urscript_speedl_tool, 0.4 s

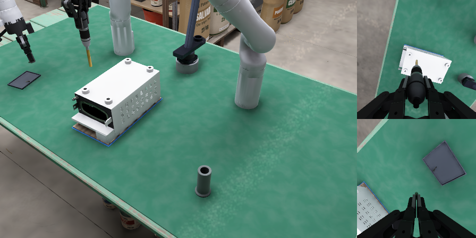R -581 696 1187, 24 95 -19, -43 28 86, 2. L -290 445 981, 0 100 -1, 29 1 96, 29. Camera 826, 0 65 76, 100 -1 0

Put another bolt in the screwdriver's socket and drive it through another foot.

speedl(in_tool([-0.082, -0.117, 0.010, 0.46, -0.10, -0.82]), a=5) # right
rq_move(255) # right
speedl(in_tool([-0.036, 0.122, -0.046, 0.00, 0.00, 0.00]), a=5) # left
rq_move(255) # left
